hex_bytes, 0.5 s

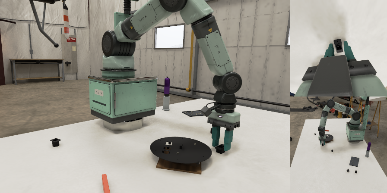R 275 302 699, 0 100 -1, 64 -1 -77, 34. Camera 1091, 0 19 98, 100 -2 0

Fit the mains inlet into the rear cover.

800800800800800800FF0
